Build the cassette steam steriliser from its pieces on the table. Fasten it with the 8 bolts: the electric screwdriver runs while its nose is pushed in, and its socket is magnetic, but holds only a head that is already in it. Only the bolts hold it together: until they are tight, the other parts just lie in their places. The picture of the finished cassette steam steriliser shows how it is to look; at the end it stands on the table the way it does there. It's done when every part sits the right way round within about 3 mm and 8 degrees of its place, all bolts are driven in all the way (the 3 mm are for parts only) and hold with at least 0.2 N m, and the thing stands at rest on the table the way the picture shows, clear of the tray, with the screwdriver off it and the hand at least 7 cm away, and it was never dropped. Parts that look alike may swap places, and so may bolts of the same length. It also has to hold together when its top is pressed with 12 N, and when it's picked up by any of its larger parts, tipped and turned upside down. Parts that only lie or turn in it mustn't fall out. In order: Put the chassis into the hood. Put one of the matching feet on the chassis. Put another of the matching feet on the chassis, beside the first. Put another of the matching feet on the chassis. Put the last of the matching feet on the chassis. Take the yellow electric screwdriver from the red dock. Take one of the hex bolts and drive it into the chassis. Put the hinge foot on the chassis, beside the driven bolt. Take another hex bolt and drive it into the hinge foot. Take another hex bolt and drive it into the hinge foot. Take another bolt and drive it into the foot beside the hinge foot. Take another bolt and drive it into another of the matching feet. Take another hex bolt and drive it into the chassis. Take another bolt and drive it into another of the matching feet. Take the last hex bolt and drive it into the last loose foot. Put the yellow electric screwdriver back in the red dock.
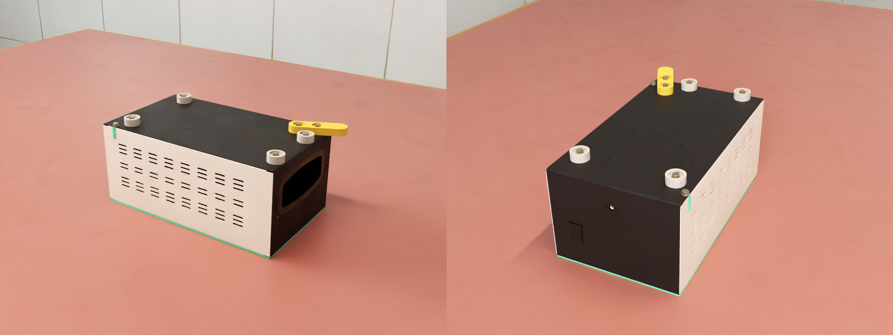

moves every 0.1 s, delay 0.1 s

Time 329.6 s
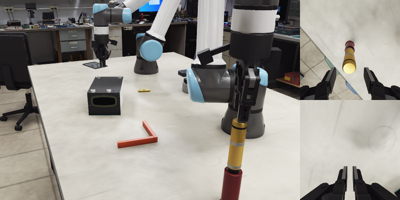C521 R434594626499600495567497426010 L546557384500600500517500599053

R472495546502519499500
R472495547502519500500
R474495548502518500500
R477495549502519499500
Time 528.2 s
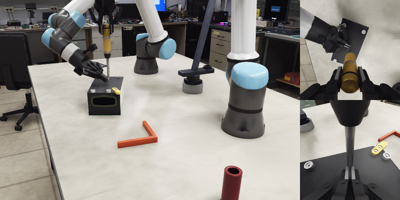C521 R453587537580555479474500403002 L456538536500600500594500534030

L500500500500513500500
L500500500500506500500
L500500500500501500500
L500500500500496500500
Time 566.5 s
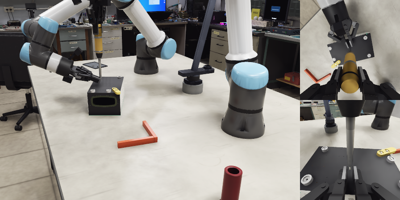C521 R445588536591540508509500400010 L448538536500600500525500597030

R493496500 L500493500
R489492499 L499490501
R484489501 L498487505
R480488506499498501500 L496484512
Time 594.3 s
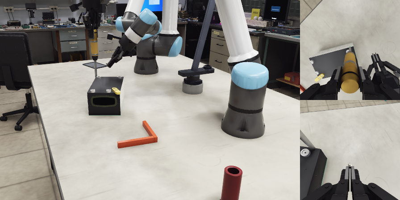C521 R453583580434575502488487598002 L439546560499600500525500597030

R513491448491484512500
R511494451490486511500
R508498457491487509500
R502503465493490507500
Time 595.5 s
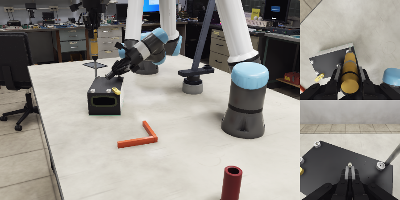C521 R456587544424554465458500591002 L439546560499600500525500597030

hold
hold
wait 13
R500501500
R500503500
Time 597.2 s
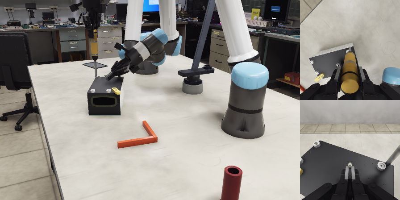C521 R455587543424554465458500591002 L439546560499600500525500597030

R500504500 L500502500
R500504500 L500501500
L499497500
L499493499
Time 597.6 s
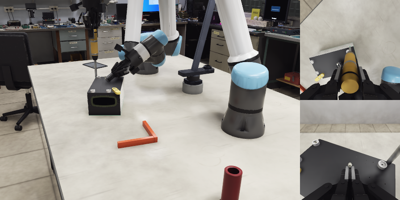C521 R455589543423554465458500591002 L439546560499600500525500597030

L500485498
L502475497
L505470493500499500500
L510469486
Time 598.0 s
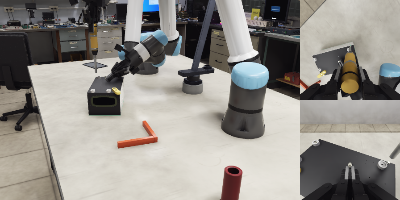C521 R455589543423554465458500591002 L440538559500600500525500597030

L515473479500498500500
R500499500 L519482473
R500498500 L520493472499498500500
R500496500 L518503476499498500500
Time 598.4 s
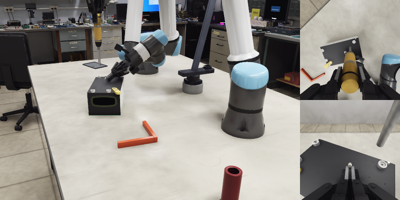C521 R455588544424554465458500591002 L446529549499600500523500597030

R500496500 L514509482499498500500
L509512489500499499500
L504511495
L501508498
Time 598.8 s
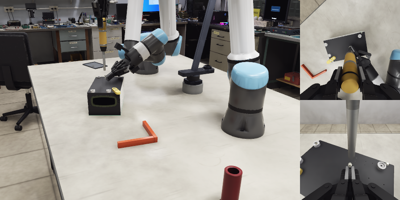C521 R455587544424554465458500591002 L452533542500600500521500598030

L500504500
hold
R500499500 L500499500
hold
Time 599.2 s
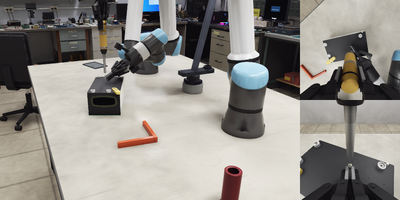C521 R455587543424554465458500591002 L452535542500600500521500598030

hold
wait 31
L500501500
L500503500
L500504500
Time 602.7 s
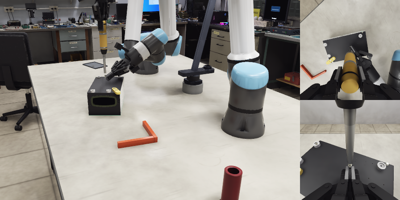C521 R455587544424554465458500591002 L452535542500600500521500598030

L500504500500501500500
L500504500500505500500
L500502500500511500500
L500501500500519500500
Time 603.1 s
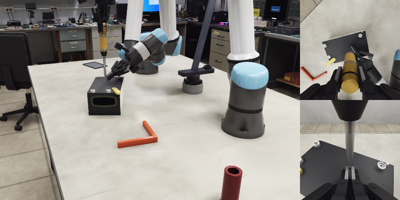C521 R455587544424554465458500591002 L452537542500600500524500597030

L500501500500525500500
L500501500500527500500
L500500500500527500500
L500500500500527500500
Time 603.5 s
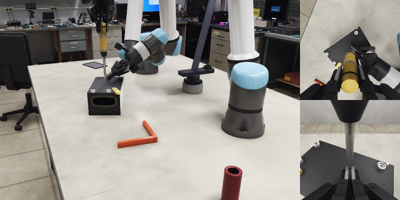C521 R455587543424554465458500591002 L452538542500600500559500581030

L500499500500527500500
L500499500500528500500
L500499500500528500500
L500499501500527500500
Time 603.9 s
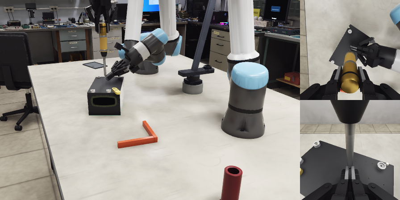C521 R455587543424554465458500591002 L452538542500600500584500554030

L500500501500526500500
L500500500500521500500
L500499500500515500500
L500499500500508500500
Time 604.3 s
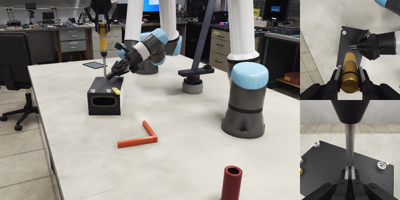C521 R455587544424554465458500591002 L452538542500600500599500517030

L500499500500502500500
L500499500500496500500
L500499500500494500500
L500500500500495500500
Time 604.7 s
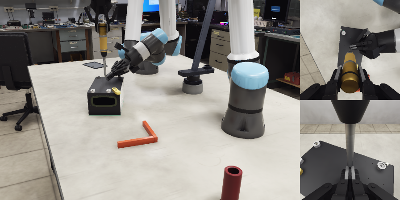C521 R455587543424554465458500591002 L452538542500600500599500516030

hold
hold
L500499500
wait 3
R500500500500500500514
R500501500500500500504
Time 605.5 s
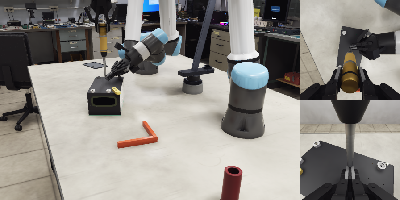C521 R455587543424554465458500591002 L452538542500600500598500519030

hold
hold
hold
hold
